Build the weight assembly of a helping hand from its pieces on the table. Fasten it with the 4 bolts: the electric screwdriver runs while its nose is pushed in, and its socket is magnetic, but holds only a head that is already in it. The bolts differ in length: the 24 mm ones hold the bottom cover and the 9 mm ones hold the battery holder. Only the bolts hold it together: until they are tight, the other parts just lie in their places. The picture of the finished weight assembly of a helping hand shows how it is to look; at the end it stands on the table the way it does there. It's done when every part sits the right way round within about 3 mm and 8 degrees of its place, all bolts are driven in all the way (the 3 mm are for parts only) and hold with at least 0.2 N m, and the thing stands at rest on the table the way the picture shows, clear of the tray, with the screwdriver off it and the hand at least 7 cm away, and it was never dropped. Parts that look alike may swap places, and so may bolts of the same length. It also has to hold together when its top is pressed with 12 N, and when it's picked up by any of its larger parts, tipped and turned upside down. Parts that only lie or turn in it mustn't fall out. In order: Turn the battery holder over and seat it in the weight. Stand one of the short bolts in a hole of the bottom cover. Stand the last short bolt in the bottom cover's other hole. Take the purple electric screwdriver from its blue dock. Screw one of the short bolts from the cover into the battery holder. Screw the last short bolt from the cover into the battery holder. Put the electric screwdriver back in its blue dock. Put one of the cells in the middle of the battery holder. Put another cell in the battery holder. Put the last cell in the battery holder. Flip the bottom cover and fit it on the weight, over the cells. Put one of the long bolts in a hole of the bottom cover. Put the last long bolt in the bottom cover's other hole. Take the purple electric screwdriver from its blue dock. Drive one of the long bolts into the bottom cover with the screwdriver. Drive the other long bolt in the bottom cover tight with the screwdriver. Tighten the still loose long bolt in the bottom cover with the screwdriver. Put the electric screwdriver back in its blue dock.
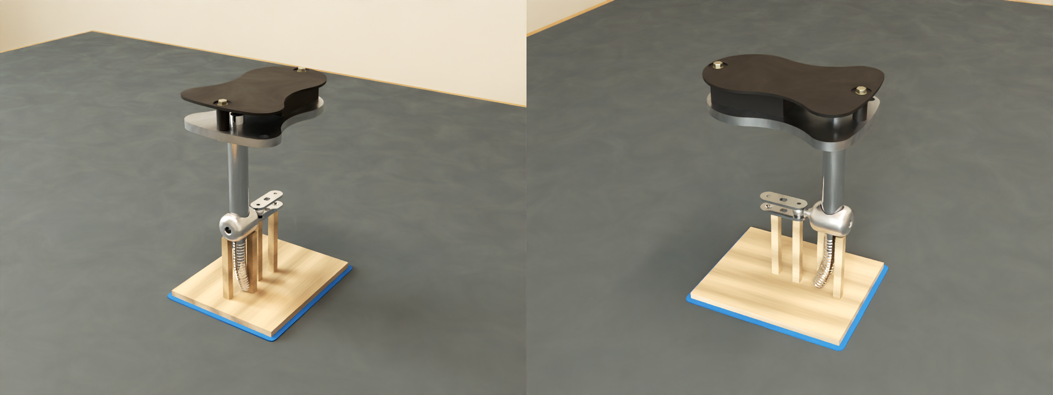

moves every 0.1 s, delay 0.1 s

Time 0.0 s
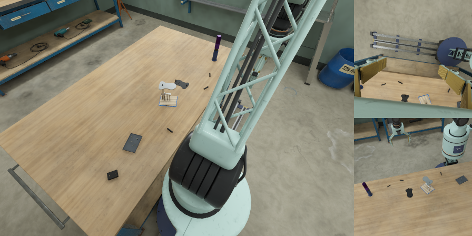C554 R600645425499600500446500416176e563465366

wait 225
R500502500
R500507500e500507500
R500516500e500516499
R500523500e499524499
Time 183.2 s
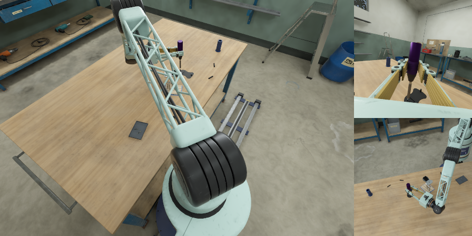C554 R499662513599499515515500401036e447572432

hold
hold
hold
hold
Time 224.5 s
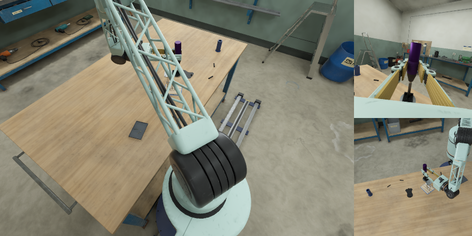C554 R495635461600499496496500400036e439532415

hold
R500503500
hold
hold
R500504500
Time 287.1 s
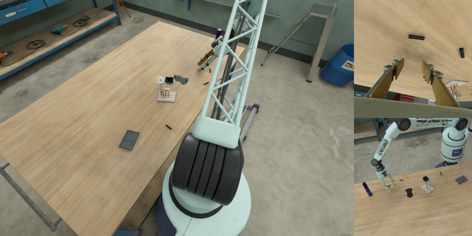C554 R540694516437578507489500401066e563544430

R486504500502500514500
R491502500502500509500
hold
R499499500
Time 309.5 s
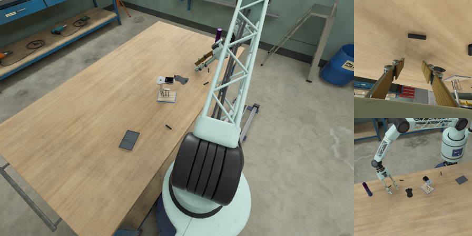C554 R536695516429570508489500401066e567552432

hold
hold
hold
hold
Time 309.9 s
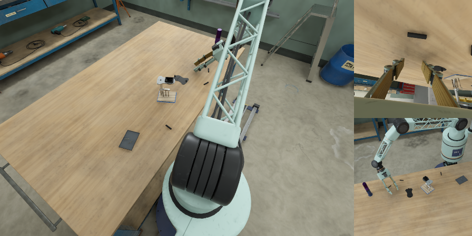C554 R535695516426567509489500401066e568553432

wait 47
R502497500499500497500
R505494500499500493494
R508490499499500488500
R512490499498500484500
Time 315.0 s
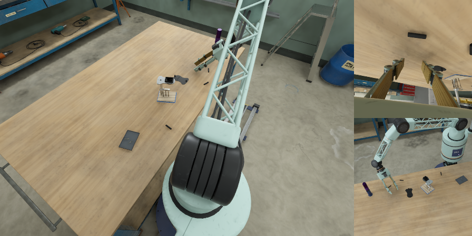C554 R536694516429569508489500401065e567551431

R516489499498500481500
R519490499497499479500
R521492498497499478500
R522495499497499477500
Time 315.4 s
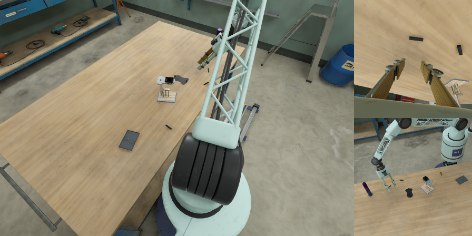C554 R542690516446584507488501401060e560537429

R522498498497499477500
R522500499497499477500
R520503499497499478500
R518505498498499479500
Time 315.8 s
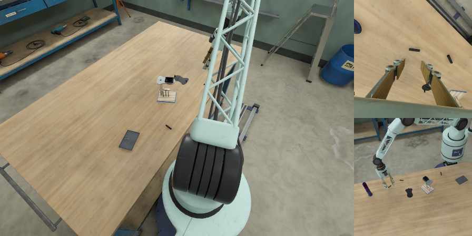C554 R551689515472596504489501401060e551528428

R514507499498500482500
R510508499498500485500
R506506500499500489500
hold
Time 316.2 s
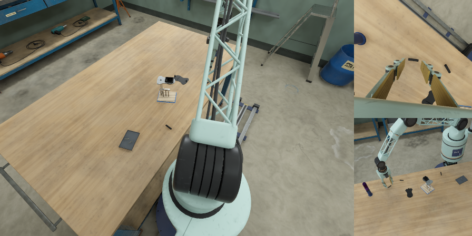C554 R557691515494600501490501401060e543527429

hold
hold
hold
hold
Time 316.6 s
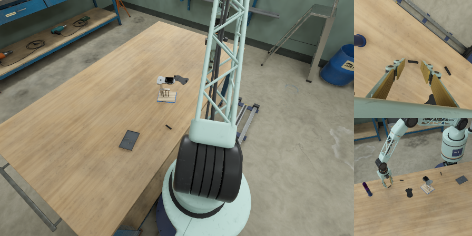C554 R558692515499600501490501401060e541526429

hold
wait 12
R500502500
R500505500
R500507500
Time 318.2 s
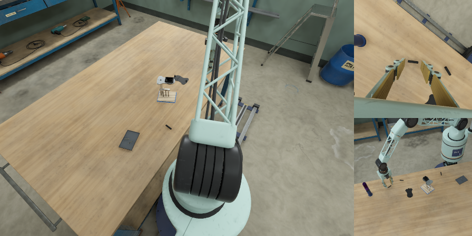C554 R558692515500600501490501401060e541527429

R500506500
R499506500
R499506500
R500505500
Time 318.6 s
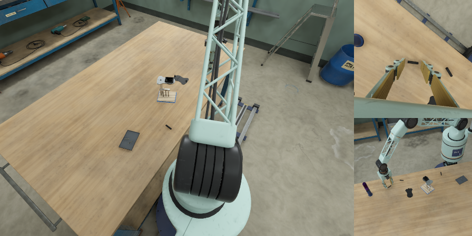C554 R558695515500600501490501401060e541529430

R501504500
R501503500
R500503499
hold
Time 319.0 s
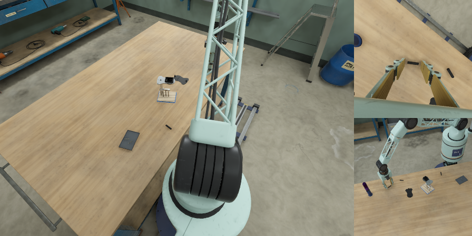C554 R558697515500600501490501401060e541530431

hold
R500500500499500500500
hold
hold
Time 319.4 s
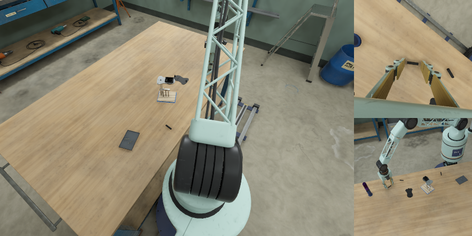C554 R558697515500600501490501401060e541530431

hold
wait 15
R500500500500500500473
hold
hold
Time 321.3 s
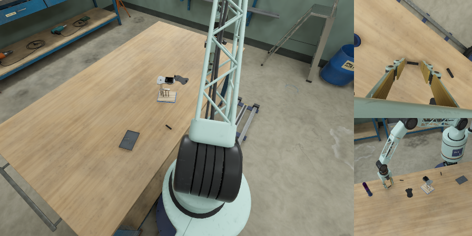C554 R558697514500600500490500401060e541530431

hold
hold
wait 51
R499498500500499500500
R498492500
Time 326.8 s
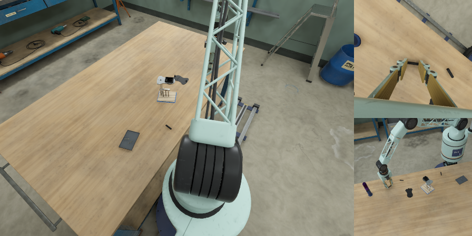C554 R558697514500600500490500401042e541530431

R497484499500497500500
R493476495500494500500
R488470489500490500500
R482467482499486500500
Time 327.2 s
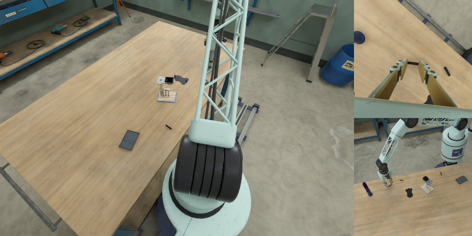C554 R556691514500600501495501400042e540525429

R477466477499483500500
R473469474498482501500
R470471472498481501500
R468473471497480501500
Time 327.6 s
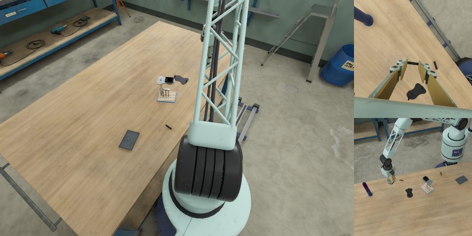C554 R547678505500600502518502402042e534509421

R468474469498480500500
R467476468498481500500
R466478467497481501500
R465479468497480501500
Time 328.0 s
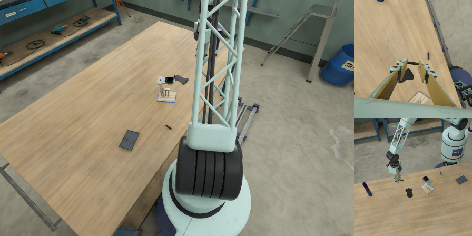C554 R533667492500600502545502411042e525495411

R465480468497480501500
R465480468498480501500
R466481468498480501500
R466482468498481501500
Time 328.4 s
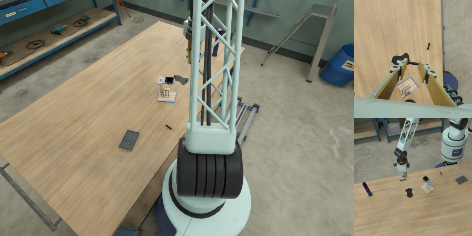C554 R519658479500600501568501427042e517483401

R466483467498481501500
R465485466498481500500
R464487465498480500500
R463490464498480501500
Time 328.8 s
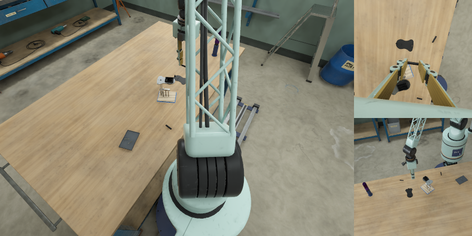C554 R504651465500600501586501449042e508473391

R463494465498481501500
R465501468498482501500
R470505473497483501500
R477509479498486501500
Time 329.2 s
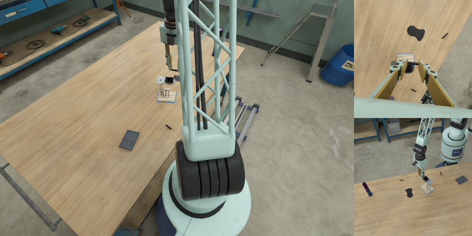C554 R491648452500600501596500471042e499467382

R484509486498490502500
R492506493
R498502498
hold
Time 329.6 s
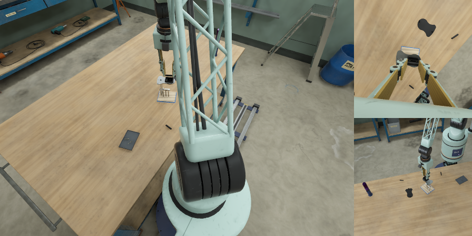C554 R482651444500600500599500489042e495467382

R500501501500500500500
R500500500
hold
hold
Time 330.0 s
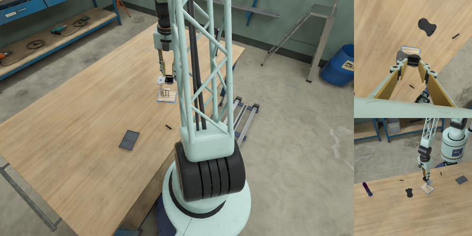C554 R482652444499600499599501489042e495468382

hold
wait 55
R500501500
R500502500500500499500
R499503500500500498500
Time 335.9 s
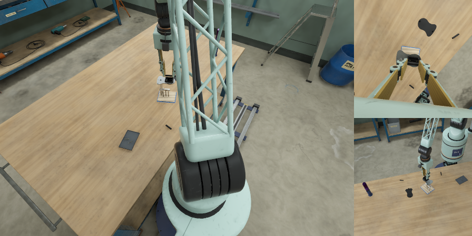C554 R482652444499600499599501489042e495468382

R499504500500500497500
R500505501500500496500
R500505501500500496500
R500505500500500497500
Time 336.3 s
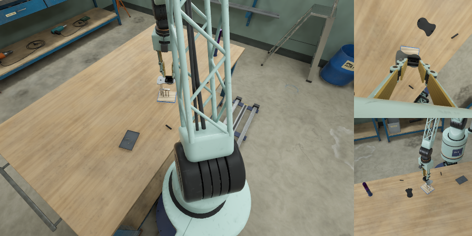C554 R482653444503600499599497489042e493469383

R499505500500500497500
R499505500
R500505500500500498500
R501504499
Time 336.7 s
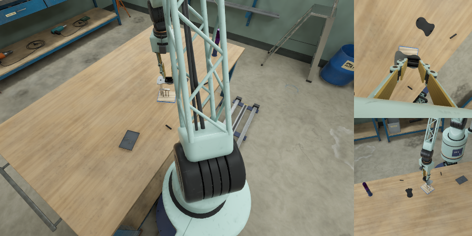C554 R482656444507600498599493489042e490470385

R500503500500500499500
R499502500
hold
R500501500500500501500
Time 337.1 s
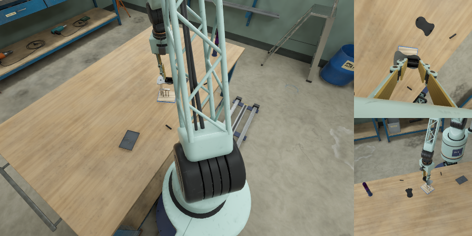C554 R482657444508600498599492489042e489471386

R500501500500500502500
R501501500500500504500
R501501500500500505500
R501501501501500504500
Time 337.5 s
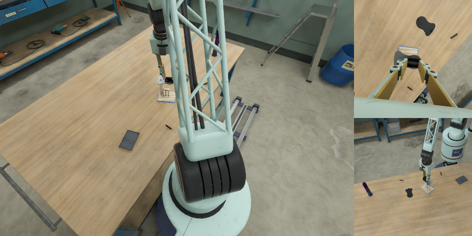C554 R482657444506600498599494490042e491471386

R500502501501500504500
hold
R501501500
R500502500500500500500
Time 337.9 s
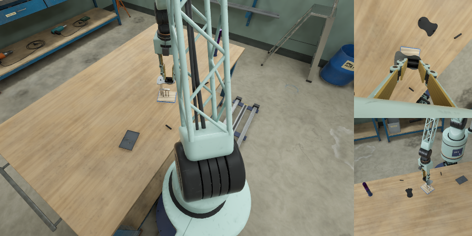C554 R482658444500600500599500489042e493471386

hold
R500501500500500501500
hold
hold
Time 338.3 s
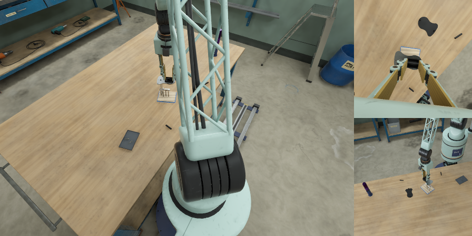C554 R482658444499600500599501489042e494471387

hold
hold
hold
hold
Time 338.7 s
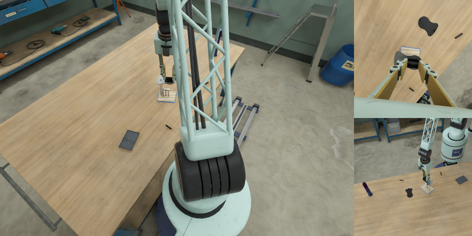C554 R482658444499600500599501489042e494471387

hold
hold
hold
hold
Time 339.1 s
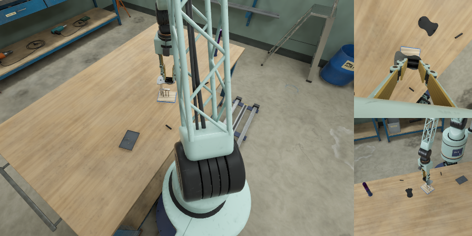C554 R482658444499600499599501489042e494471387

hold
hold
hold
hold
hold
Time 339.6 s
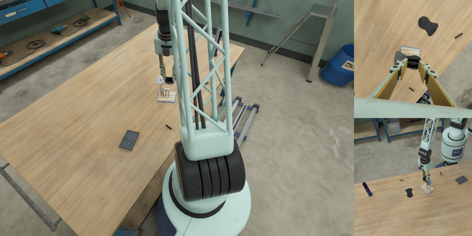C554 R482658444499600499599501489042e494471387

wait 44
R500501499
hold
hold
hold
hold
hold
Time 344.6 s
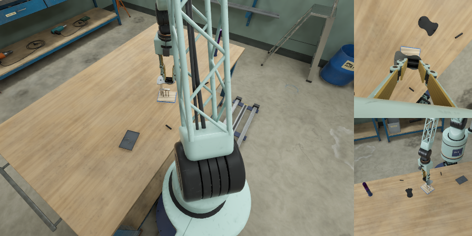C554 R482659444499600499599501489042e494471387

hold
hold
hold
hold
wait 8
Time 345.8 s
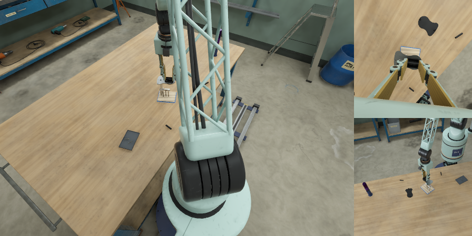C554 R482659444499600499599501489042e494471387

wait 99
R500500500500500500515
R500500500500500500508
hold
hold
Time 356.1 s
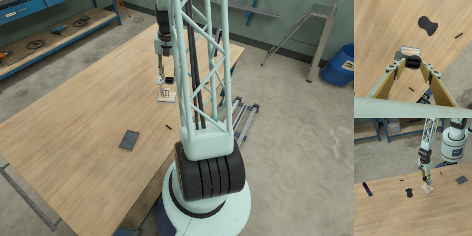C554 R482659444499600499599501489057e494471387

hold
hold
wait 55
R501495501
R503488501500501500516
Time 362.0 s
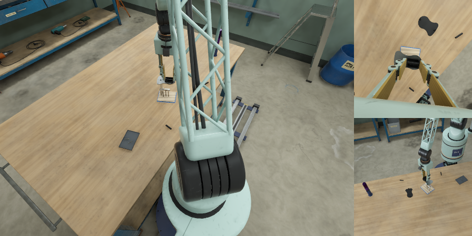C554 R482659444499600499599501489050e494471387

R509480502500503500500
R516478504500505500500
R526482506500508500500
R535490508499510500500
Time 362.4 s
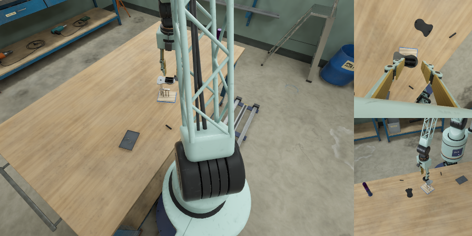C554 R487651445499600500599501484066e497467382

R541502511499512500500
R543512512500512499500
R542522512500512499500
R541527511500512499500
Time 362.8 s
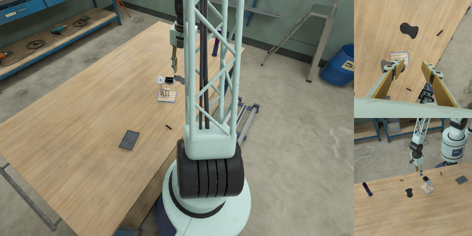C554 R504652449498600499595501468066e507468384

R539531511500512499500
R536534510501512498500
R532538508501512498500
R529541507501512498500
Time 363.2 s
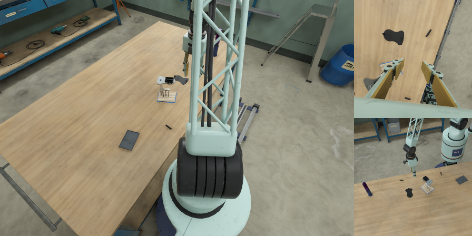C554 R520665454498600498588501452066e518477395

R525542506501511498500
R520541504501510498500
R514535503502509499500
R509527503502507499500
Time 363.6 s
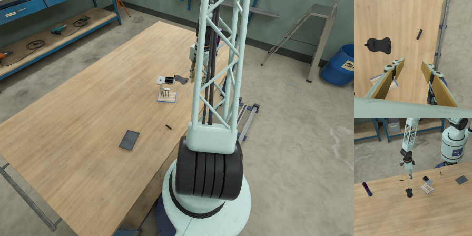C554 R529682456498600498579500438066e525490407

R505515501
R502505501501501499500
hold
R499500500
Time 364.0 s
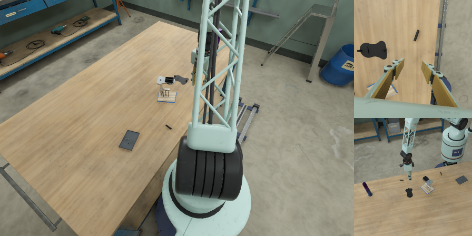C554 R531688457499600499576501435066e527495411

hold
hold
B500502500
B501509500
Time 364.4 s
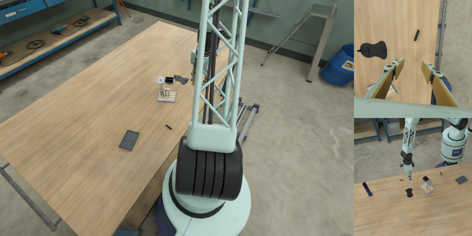C554 R531688457499600500576501435066e527495411

B501518500
B500529500
B500538500
B500547499
